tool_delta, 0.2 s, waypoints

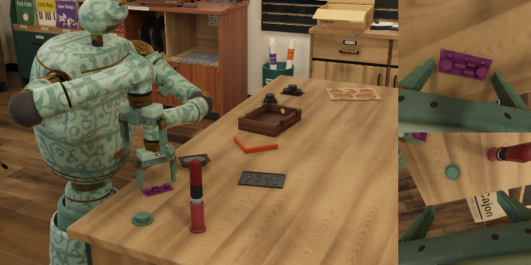R -169 596 1387, 0 100 0, 88 -1 -48, 110. L -163 822 1613, 0 100 0, -89 0 -45, 102. Base. Camera 855, -1 38 93, 100 3 0

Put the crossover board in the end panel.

R500500500 L499500506 B500500500
